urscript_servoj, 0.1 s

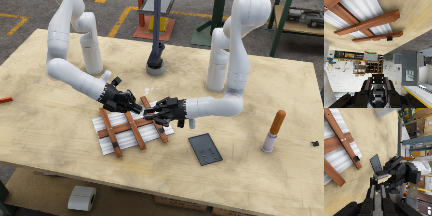R joints 17 41 4 91 -67 67 -150, 508 44 217, -15 81 -57, -1 58 81, 11. L joints -11 46 -3 113 -80 73 -27, 498 101 191, 9 -95 -30, 99 12 -8, 26. Camera 1254 307 1014, -69 -15 -71, -21 98 0
servoj([0.2938, 0.7136, 0.0756, 1.5913, -1.1612, 1.1716, -2.6118]) # right
rq_move(223) # right
servoj([-0.1945, 0.8107, -0.0522, 1.9718, -1.3903, 1.2801, -0.4626]) # left
rq_move(178) # left

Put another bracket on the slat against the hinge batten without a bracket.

servoj([0.3110, 0.7260, 0.0677, 1.5967, -1.1769, 1.1442, -2.6043]) # right
rq_move(255) # left
